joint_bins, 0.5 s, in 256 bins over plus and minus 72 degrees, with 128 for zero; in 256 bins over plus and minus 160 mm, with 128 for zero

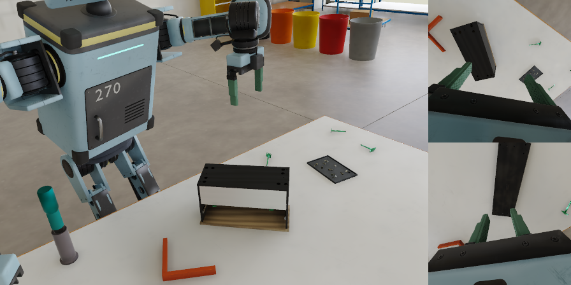R joints 118 76 -116 79 -84 74 50, 445 -588 165, 0 0 -100, -74 -67 0, 44. L joints 114 30 -81 94 -84 102 -115, 493 132 346, 0 0 -100, 0 100 0, 110. Torso joints 470. Base. Camera 1035 -656 716, -57 67 -48, 78 62 -7

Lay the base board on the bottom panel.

99 110 130 74 153 114 117 101 128 128 128 128 128 128 128 255 128 128 128 128
